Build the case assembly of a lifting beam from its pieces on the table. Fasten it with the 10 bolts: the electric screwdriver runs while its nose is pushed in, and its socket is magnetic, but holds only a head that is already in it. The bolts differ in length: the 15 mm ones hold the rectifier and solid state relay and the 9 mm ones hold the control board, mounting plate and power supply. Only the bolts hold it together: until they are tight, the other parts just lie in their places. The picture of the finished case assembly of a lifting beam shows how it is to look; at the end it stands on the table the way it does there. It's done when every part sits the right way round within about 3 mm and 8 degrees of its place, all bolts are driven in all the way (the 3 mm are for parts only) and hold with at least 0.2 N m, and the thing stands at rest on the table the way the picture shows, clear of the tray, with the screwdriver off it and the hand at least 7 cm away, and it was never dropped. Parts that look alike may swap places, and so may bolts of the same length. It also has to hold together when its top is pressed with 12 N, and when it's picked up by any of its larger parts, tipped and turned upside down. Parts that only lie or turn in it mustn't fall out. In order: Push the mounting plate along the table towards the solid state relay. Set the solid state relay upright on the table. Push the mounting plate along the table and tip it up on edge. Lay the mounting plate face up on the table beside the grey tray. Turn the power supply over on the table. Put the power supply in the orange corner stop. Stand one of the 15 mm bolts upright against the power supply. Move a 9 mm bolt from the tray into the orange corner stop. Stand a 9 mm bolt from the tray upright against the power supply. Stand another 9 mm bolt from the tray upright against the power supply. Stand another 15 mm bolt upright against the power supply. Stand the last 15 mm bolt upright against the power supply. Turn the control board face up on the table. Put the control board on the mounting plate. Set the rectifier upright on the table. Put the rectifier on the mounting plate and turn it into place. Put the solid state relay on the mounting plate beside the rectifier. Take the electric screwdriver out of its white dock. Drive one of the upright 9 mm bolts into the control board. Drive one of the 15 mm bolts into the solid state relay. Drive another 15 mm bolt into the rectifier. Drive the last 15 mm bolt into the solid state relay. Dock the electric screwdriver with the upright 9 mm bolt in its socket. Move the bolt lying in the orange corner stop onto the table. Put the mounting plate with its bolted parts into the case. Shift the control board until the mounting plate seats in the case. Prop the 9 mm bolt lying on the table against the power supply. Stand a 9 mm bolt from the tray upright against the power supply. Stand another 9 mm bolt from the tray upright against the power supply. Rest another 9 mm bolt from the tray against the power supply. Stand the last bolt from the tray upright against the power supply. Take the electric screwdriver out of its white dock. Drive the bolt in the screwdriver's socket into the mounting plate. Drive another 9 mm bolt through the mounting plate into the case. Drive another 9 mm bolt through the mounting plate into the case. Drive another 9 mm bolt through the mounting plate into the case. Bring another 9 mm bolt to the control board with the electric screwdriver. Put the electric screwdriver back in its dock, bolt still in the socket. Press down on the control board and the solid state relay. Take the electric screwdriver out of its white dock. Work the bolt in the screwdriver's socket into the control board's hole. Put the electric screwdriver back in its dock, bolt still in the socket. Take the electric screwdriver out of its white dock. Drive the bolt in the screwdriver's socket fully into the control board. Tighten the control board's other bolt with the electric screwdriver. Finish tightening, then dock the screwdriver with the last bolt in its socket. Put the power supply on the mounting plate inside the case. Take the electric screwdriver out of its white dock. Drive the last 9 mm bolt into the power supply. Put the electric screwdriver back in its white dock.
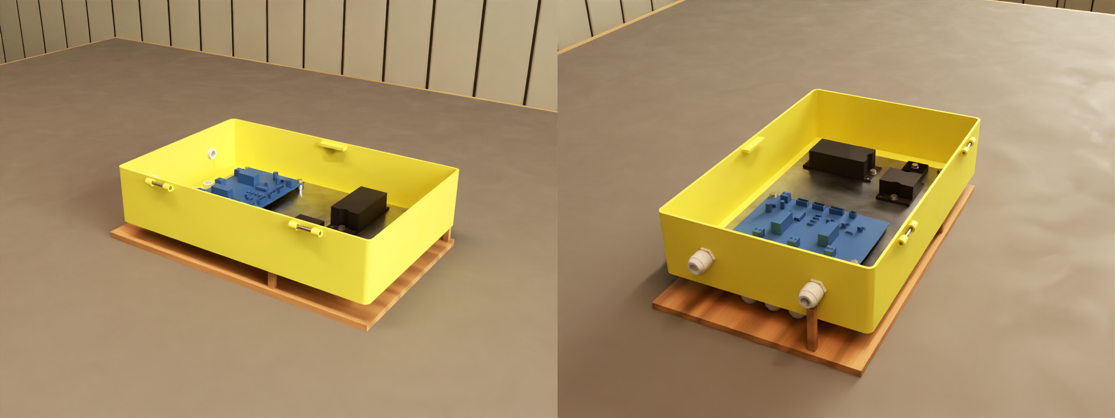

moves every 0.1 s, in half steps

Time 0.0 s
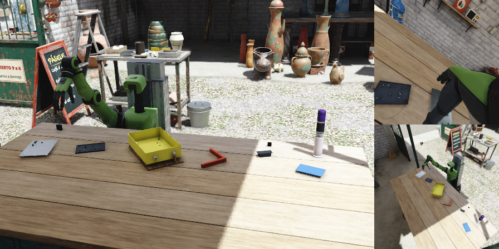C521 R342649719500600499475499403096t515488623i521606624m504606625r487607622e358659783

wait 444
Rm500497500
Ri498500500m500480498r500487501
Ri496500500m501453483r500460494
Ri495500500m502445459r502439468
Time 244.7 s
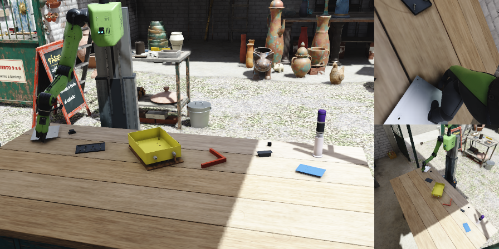C521 R297702739468586541506545411021t517521606i517572608m506543574r490540566e315630810

R498502510
R496502511i500501500
R496502511
R496502511507500501500i500499500
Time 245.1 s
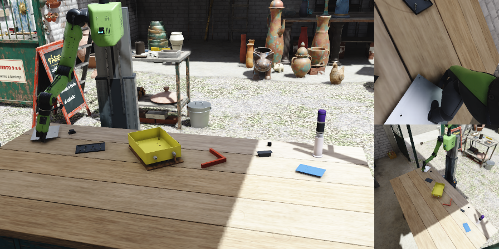C521 R297702741468585541505545411023t517521606i516574608m506543574r490540566e314630812

R497498508513500500500i500499500
R498498505520500500500i500498500
R497498504522500499500i500497500
R496498506523500498500
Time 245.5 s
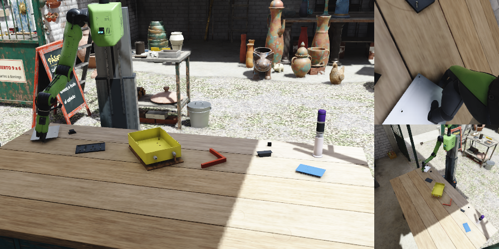C521 R297700741468581549506553416023t517521606i516575608m506543574r490540566e315628807

R496498506523500498500i500496500
R495498509522500496500
R495498509522500496500
R494498507522500496500i501496499
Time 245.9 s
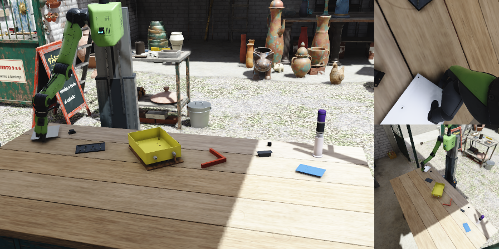C521 R296699741470574560507564424022t517521606i516574608m506543574r490540566e315623798

R494498507523500493500
R494498507522500494500i501496499
R494498507519500493500
R495496509515500495500
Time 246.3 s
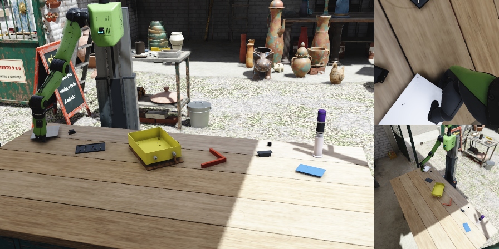C521 R296698741473567569510573433021t517521606i517571608m506543574r490540566e316614787

R496494511
R498494510504500500500i500498499
R499492507
R498490505501500502500i500498499
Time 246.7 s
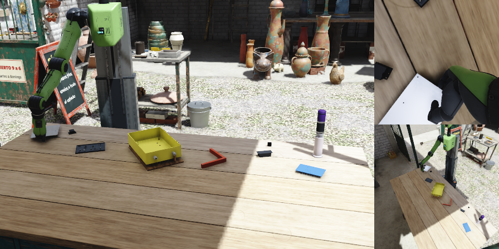C521 R296697743473564572511576436021t517521606i517572608m506543574r490540566e316613785

R498488505499500503500
R498486505495500504500i500498499
R501486506494500505500
R501484506491500504500i500498499
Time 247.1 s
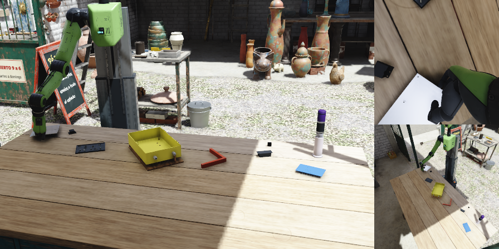C521 R295695744472565570509575434022t517521606i517572608m506543574r490540566e315618791

R500486509489500505500i500498499
R499490507491500504500
R500494504
hold
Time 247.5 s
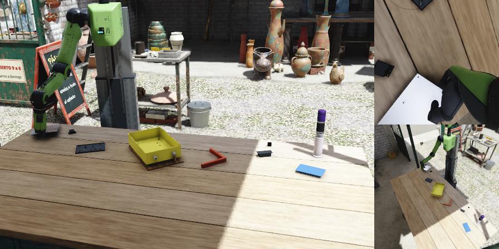C521 R295693745470569566507571430022t517521606i516573608m506543574r490540566e314623798

hold
hold
Ri500497499
hold
hold
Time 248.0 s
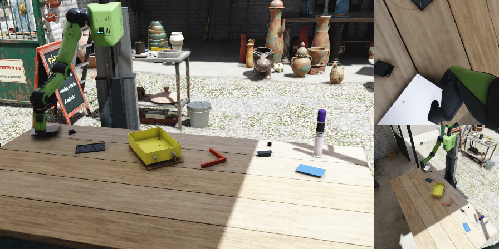C521 R295693745470568567507571430022t517521606i517573608m506543574r490540566e314623798

hold
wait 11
R501498502498500501500
R501498502496500502500
R499496503493500503500
